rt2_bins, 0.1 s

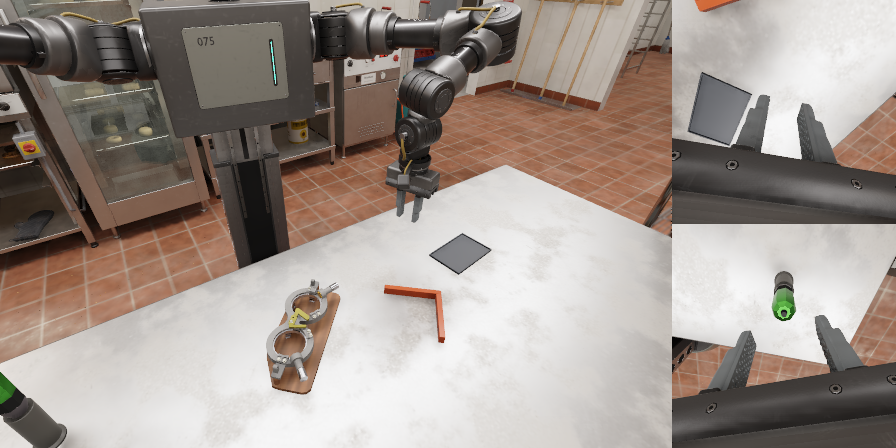R 583 -477 273, 1 0 -100, 59 -81 0, 62. L 427 299 153, 0 0 -100, -86 -50 0, 30. Base. Camera 1018 -119 642, -75 29 -59, 38 93 -2

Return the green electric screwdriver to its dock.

0 128 128 129 128 128 128 112 128 128 128 128 128 128 185 128 128 128
